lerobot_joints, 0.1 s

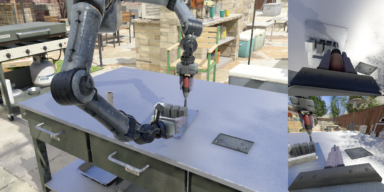R joints -14 46 -53 93 29 31 -161, 346 -168 102, 78 63 -5, 62 -76 21, 2. L joints 81 24 -112 104 -65 -12 54, 389 84 156, -2 -4 -100, 91 -42 0, 34. Torso joints 530. Base. Camera 212 -1180 601, -2 93 -36, 100 1 -3
{"right_j1.pos": -13.9, "right_j2.pos": 45.7, "right_j3.pos": -53.5, "right_j4.pos": 93.0, "right_j5.pos": 29.1, "right_j6.pos": 30.7, "right_j7.pos": -161.0, "right_grip.pos": 2, "left_j1.pos": 81.4, "left_j2.pos": 23.7, "left_j3.pos": -111.6, "left_j4.pos": 103.9, "left_j5.pos": -65.0, "left_j6.pos": -11.6, "left_j7.pos": 53.8, "left_grip.pos": 36, "t1.pos": 529.9, "forward.pos": 0.0, "left.pos": 0.0, "turn_left.pos": 0.0}

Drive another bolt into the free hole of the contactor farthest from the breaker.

{"right_j1.pos": -14.0, "right_j2.pos": 45.8, "right_j3.pos": -53.4, "right_j4.pos": 93.0, "right_j5.pos": 29.1, "right_j6.pos": 30.7, "right_j7.pos": -160.9, "right_grip.pos": 0, "left_j1.pos": 81.2, "left_j2.pos": 23.6, "left_j3.pos": -111.8, "left_j4.pos": 103.8, "left_j5.pos": -64.8, "left_j6.pos": -12.0, "left_j7.pos": 53.8, "left_grip.pos": 11, "t1.pos": 529.7, "forward.pos": 0.0, "left.pos": 0.1, "turn_left.pos": 0.0}
